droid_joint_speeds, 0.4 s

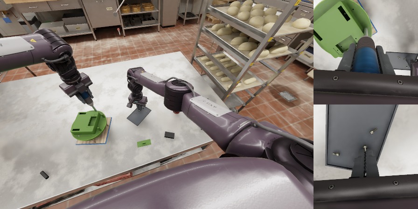R joints 70 -6 -82 19 -74 -15 147, 601 -55 15, 0 0 -100, 58 81 0, 2. L joints 115 21 -130 73 -68 30 -6, 594 194 224, 0 1 -100, 58 -82 -1, 34. Torso joints 735. Base. Head -18 53. Camera 126 -22 678, 57 -19 -80, -31 -95 0

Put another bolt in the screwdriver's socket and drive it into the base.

[0.00, 0.00, 0.00, 0.00, 0.00, 0.00, 0.00, 1.00, -0.01, 0.00, 0.00, 0.00, 0.00, 0.00, 0.00, 1.00, 0.000, 0.000, 0.000, 0.000, 0.00, 0.00]
